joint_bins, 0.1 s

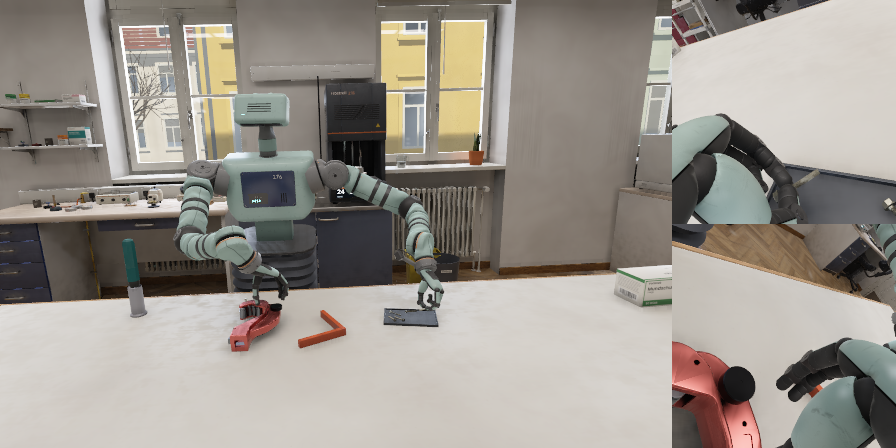R joints 62 10 -30 65 111 -116 -35, 495 30 83, 1 0 -100, -50 87 0, 56, tips 13 5 104, 18 73 105, 3 74 105. L joints 10 66 -14 95 58 -46 77, 513 458 30, 23 -35 -91, -84 -55 0, 0, tips 15 -34 90, 16 -46 91, 6 -37 57. Torso joints 221. Base. Camera 1520 168 515, -97 5 -22, 6 100 -3

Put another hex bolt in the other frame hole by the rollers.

128 128 128 128 128 128 128 176 128 128 128 128 128 128 128 128 128 128 134 131 132 135 124 131 0 128 128 128 128 128 128 128 128 128 128 128 128 128
